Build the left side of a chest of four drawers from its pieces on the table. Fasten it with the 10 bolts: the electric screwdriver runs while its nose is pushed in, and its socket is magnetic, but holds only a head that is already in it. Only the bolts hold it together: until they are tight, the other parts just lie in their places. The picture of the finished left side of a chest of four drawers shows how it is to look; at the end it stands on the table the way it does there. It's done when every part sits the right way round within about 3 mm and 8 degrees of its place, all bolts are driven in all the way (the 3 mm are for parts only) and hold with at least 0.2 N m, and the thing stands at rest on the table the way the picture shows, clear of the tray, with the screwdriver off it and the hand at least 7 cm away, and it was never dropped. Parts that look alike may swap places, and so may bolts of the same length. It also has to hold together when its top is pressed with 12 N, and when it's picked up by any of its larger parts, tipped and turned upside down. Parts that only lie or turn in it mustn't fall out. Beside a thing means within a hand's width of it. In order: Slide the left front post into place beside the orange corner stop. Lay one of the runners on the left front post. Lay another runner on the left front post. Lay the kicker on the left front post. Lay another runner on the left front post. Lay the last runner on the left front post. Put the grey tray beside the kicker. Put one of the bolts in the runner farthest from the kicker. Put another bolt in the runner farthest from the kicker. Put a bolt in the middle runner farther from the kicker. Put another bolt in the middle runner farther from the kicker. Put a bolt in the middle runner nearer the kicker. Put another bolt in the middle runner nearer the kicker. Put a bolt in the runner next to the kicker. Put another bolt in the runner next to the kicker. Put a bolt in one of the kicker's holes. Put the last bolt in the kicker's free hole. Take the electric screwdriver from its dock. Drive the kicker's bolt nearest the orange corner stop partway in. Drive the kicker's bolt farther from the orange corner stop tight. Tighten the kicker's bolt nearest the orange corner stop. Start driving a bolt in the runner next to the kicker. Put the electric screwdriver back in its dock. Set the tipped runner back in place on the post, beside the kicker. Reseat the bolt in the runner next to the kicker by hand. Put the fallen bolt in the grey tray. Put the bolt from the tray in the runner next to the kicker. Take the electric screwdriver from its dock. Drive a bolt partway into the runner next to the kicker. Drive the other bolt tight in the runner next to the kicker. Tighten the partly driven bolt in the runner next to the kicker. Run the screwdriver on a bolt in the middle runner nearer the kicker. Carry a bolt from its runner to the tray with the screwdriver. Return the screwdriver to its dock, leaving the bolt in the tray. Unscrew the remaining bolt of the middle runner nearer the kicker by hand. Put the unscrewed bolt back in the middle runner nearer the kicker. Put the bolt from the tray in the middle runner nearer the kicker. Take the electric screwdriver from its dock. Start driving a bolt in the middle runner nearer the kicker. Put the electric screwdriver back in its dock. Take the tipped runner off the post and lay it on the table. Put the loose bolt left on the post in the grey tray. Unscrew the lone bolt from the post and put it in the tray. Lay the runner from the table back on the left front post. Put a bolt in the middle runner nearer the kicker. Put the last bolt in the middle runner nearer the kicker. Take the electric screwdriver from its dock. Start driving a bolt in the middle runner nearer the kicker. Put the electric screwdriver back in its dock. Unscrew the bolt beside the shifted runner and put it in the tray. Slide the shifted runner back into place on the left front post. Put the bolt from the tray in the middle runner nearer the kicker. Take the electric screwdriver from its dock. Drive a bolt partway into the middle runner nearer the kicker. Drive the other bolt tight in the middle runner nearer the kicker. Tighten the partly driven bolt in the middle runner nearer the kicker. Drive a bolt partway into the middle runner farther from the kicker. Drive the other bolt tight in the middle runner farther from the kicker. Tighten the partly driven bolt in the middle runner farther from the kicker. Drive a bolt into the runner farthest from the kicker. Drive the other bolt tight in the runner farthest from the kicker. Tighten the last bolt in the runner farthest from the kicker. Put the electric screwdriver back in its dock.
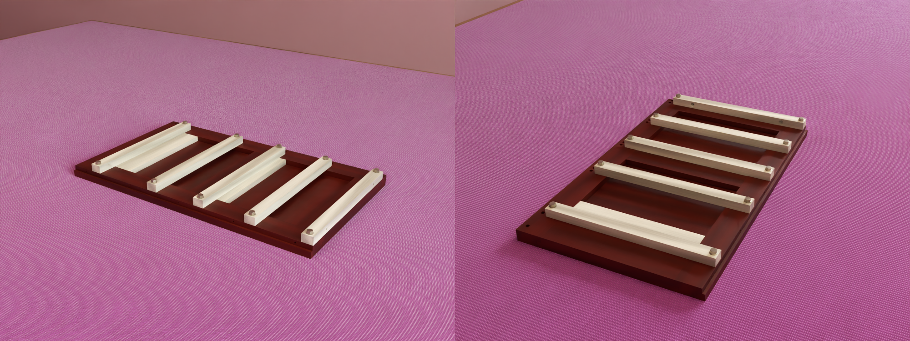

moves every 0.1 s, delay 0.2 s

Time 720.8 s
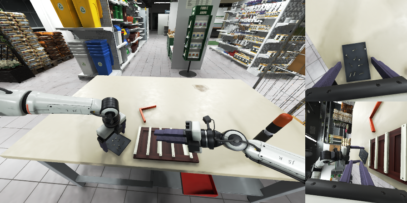C539 R509597317408530526528596491014e631569254 L453626329483598509546500589114e403535293 E504538

R514508504514492492500 L505492499490513499500
R514509504514492491500 L505497499489515499460
R515509505514492491500 L506500498489515499460
R515508504514492492500 L505500498489515499460
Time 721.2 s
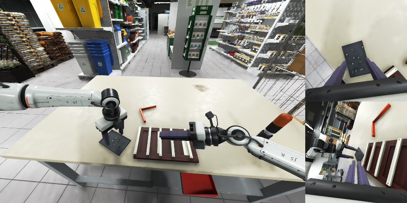C539 R515600318409535523538591513009e631570253 L454620329484599499559510580074e404533294 E504538

R515508504514491492500 L505499498489515498460
R515508504514491492500 L505499498489515497460
R515508504514491493500 L506499499489515497475
R515508503513490493500 L506499499489514497500
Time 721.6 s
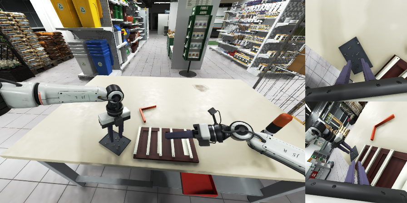C539 R522604320411541519546581538009e632569252 L456620329485598486576520562034e408534296 E504538

R515508503513490493500 L505499499489514496500
R514508504513490493500 L505499499489515495500
R514509504513490493500 L506499498489515494500
R515509504513489493500 L505499498489514494500
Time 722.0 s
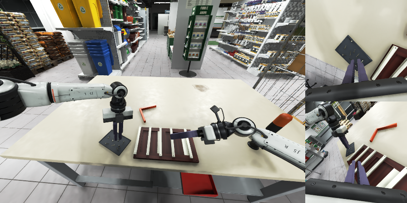C539 R528607321413547515546566560009e632569252 L459620329486595473589524540011e413536299 E504538

R515508503513489493500 L505498499490514494500
R515507504513489493500 L505498499490514493500
R515508504513489493500 L506498499490514493500
R515508504513488494500 L505499499490513492500
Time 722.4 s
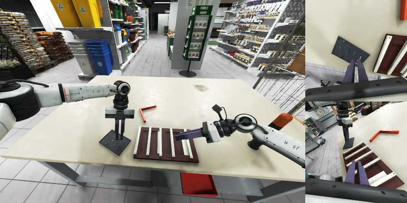C539 R535611323416553511540547578009e632570252 L462620329488591461597519516011e418540301 E504538

R515508504513488494500 L505498499489513492500
R515508504512488494500 L505499498490513492500
R515508503512488494500 L505503498492510494500
R515508503512488494500 L502507499495507496500
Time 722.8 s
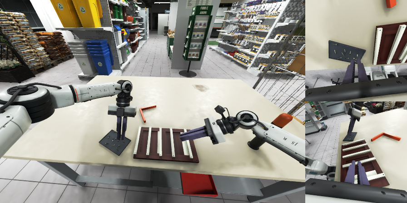C539 R542615325419559508528527592009e631570254 L464619329490585449599508493011e425543303 E504538

R515508504512488494500 L501511500497504497500
R514509504510488495500 L500512500
R510510502507491496500
R507511501505495497500
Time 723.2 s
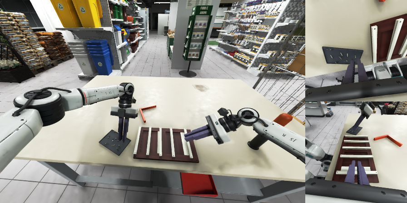C539 R549618326423564504512508599009e630570255 L466623328490582444599501484011e430547304 E504538

R504513500503498499500
R501512500
R500507500500500500500
R500503501
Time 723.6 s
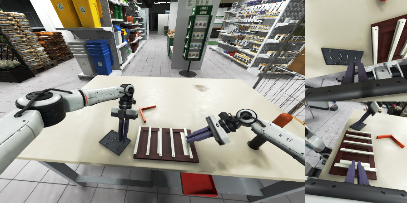C539 R551624327425566503505501600009e629571256 L465624328490582444599501484011e430548304 E504538

R500503500
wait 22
L500501500
L500505500500502500500
L500509500500503500500
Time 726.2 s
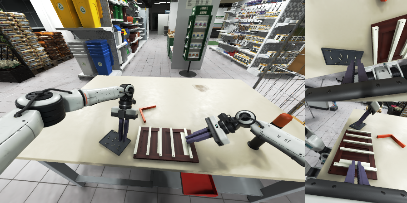C539 R551624327425566503505501600009e629572256 L465624328490582444599501484011e430548304 E504538

L500509500
L500507500
L500505500
L500504500
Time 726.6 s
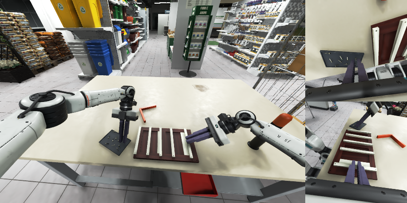C539 R551624327425566503505501600009e629572256 L465627328489582444598501481011e431550305 E504538

L500503500
L500502500
hold
L500502500500500500489
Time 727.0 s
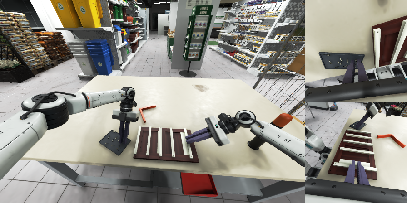C539 R551624327425566503505501600009e629572256 L465629328489582444598501481011e432551304 E504538

hold
hold
hold
hold
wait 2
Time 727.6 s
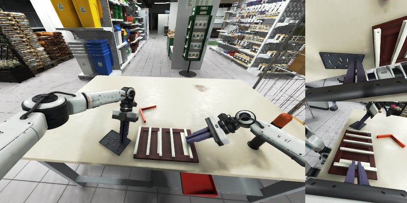C539 R551624327425566503505501600009e629572256 L465629329489582444598501481006e432551305 E504538

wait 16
L501501500
L501495500
L502487500
L506482499501502498500
L512483497502504495500
L520488496504506492500
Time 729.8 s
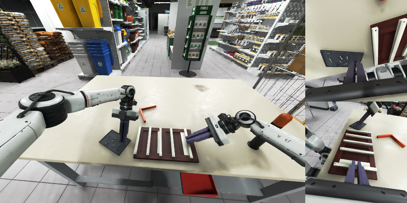C539 R551624327425566503505501600009e629572256 L466625328489582444598500481006e431549305 E504538

L529494494505508488500e492492499
Re500500501 L534498493506510486500
L535499492507510486500
L536499492508510486500
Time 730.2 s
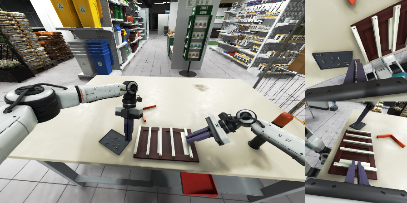C538 R544624324425566505507501600009e620572250 L469620324494587452594489468006e420545304 E504538

L535501491508510487500
R500504500 L536499492508510487500
L535499492508511487500
L535499492509511488500
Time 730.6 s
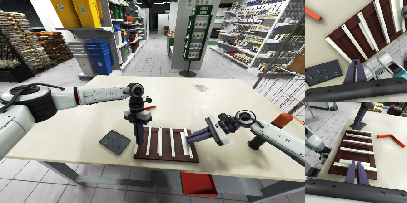C538 R543625324425566505507501600009e620572250 L484620320505592462584476451006e418544303 E504538

L535500493510511489500
L536499493510511489500
L536498493510511489500
L535498493510511490500
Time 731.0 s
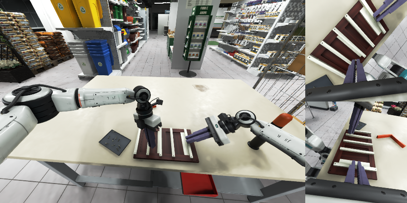C538 R543625324425566505507501600009e620572250 L500620316516595474569470434006e419545303 E504538

L534499493511511490500
L535499492512511491500
L535498492512511491500
L535498492512511492500
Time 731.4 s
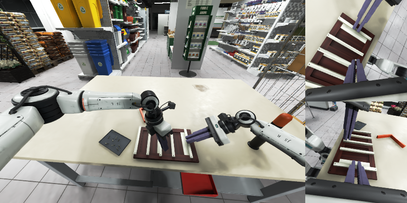C538 R543625324425566505507501600009e620572250 L515619313527595486552473419006e422546304 E504538

L535498493513511492500
L535498493513511492500
L535498493513511493500
L531500493512509494500
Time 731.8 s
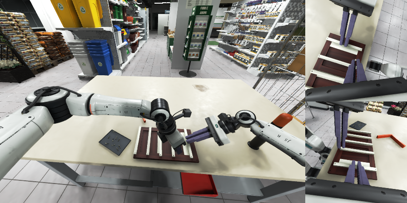C538 R543625324425566505507501600009e620572250 L530617308537593498535484408006e429547305 E504538

L525502495510507495500
L516506497506505496500
L506510499503502498500
L501509500
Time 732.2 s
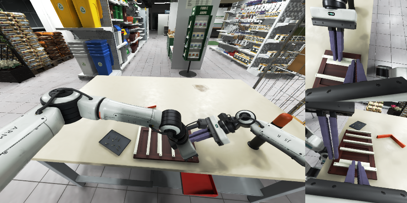C538 R543625324425566505507501600009e620572250 L543617305545589508522497402006e437548305 E504538

L500506500
hold
L500502500
L500502501
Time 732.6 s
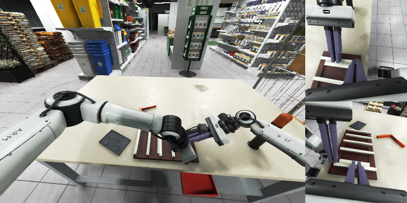C538 R543625324425566505507501600009e620572250 L543621305546588509521499402006e438550305 E504538

hold
hold
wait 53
L500502500
L499504501
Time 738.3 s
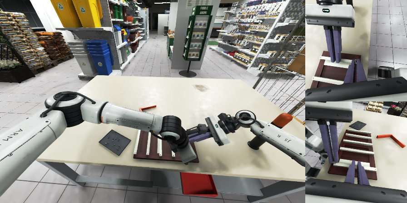C538 R543625324425566505507501600009e620572250 L543621305546588509521499402006e438550305 E504538

L499504501
L500503501
hold
L500502500
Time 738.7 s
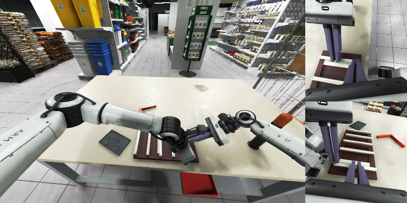C538 R543625324425566505507501600009e620572250 L543622305546588509521499402006e438551305 E504538

hold
hold
hold
L500501500
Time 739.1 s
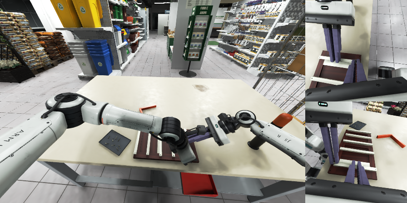C538 R543625324425566505507501600009e620572250 L543623305546588509521499402006e438551305 E504538

hold
L500501501500500499500
L500501501501500495500
L500501501502500491500
L500501501502500489500
L500501501502500488500
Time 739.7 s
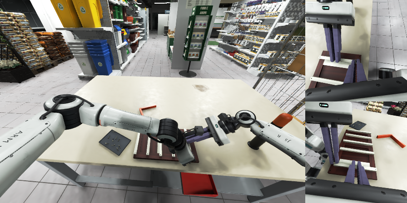C538 R543625324425566505507501600009e620572250 L543623305551585510521499402006e436553305 E504538

L500501501503500487500
L500501501503500487500
L500501500502501489500
L499501500501501493500
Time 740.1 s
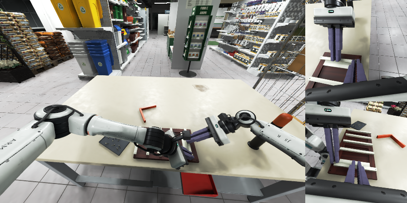C538 R543625324425566505507501600009e620572250 L542623305566574513521499402006e426560302 E504538

L500501500501500497500
L500501500
L500501500
hold
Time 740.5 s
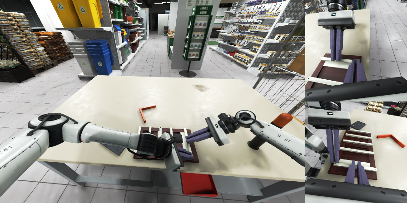C538 R543625324425566505507501600009e620572250 L542624305573567514520499402006e420567299 E504538

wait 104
L500500500500500499514
L500500500500500499505
hold
hold
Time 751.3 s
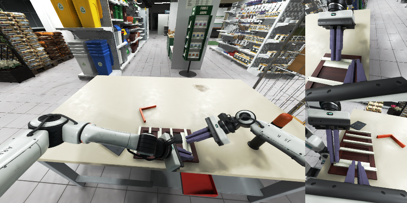C538 R543625324425566505507501600009e620572250 L542624305573567514520499402009e419567299 E504538

hold
hold
L499499500
L495492500499500501500e497489504
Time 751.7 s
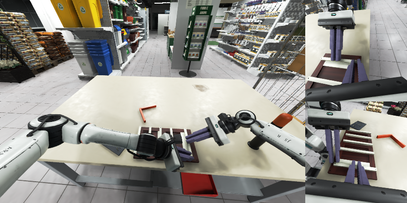C538 R543625324425566505507501600009e620572250 L542624305573567514520499402011e419567299 E504538

L489486500499500503500
L478488501499500507500
L469493503498500512500
L462498506498501516500e492461505
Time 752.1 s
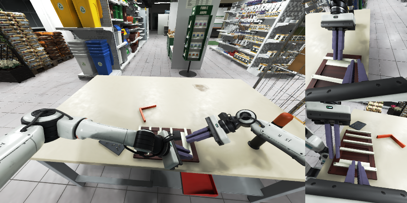C538 R543624324425566505507501600009e620572250 L538619305571569514520499402011e417562300 E504538

L460501507498501518500
L458502508497501519500
L458502507497501519500
L458502508497501519500e499475500
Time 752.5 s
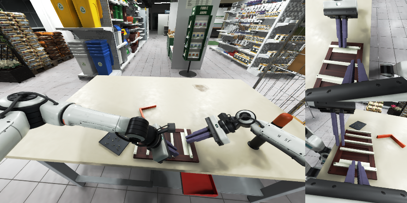C538 R543625324425566505507501600009e620572250 L522618308553584512520501402011e413549302 E504538

Re500499501 L458502508497500519500
L458502508497500519500e502481500
L457502506496501519500
L457499508497501519500
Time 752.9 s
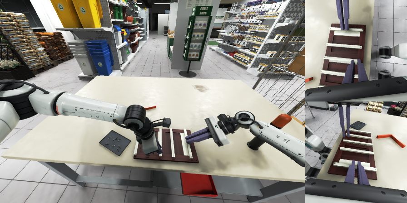C539 R551625328425566503505500600009e629572256 L513620314528596508521502402011e420539302 E504538

L457501508497501519500
L457501508497500519500
L457500507497500519500
L458499507497501519500e508490501
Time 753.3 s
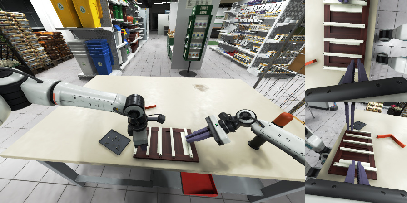C538 R543624324425566505507501600009e620572251 L487619314501600503516503401011e413532301 E504538

L458499508496501518500
L458499509496501518500
L458499508497500519500
L458498507497500519500
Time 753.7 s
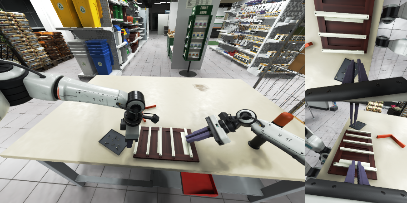C538 R543624324425566505507501600009e620571251 L468619318474597498515502401011e415528301 E504538

L459499507497501518500
L468503506497501514500
L478507504498500510500
L488511503499500506500
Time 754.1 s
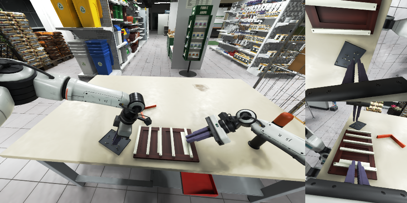C538 R543624324425566505507501600009e620571251 L451619321449586494513501401011e418528302 E504538

L496512501
L499507501
hold
hold
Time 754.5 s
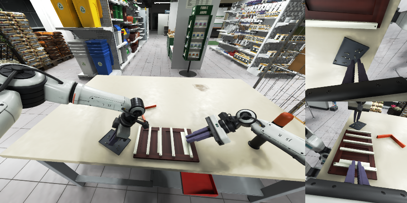C538 R543624324425566505507501600009e620571250 L447623322443582493513501401011e420531303 E504538

hold
hold
hold
hold
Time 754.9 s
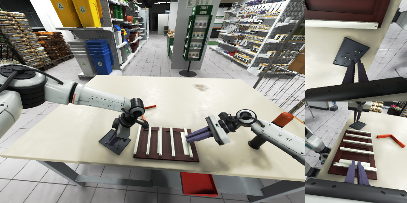C538 R543624324425566505507501600009e620571251 L446623322443582493513501401011e420531303 E504538

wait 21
L500502500500501500500
L500507501500502500500e503500501
L500510501500503500500
L501509501
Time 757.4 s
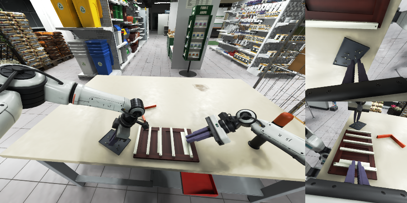C538 R543624324425566505507501600009e620571251 L446624322443582494512501401011e420531303 E504538

L500507500
L500504501
L500503500
L500503500
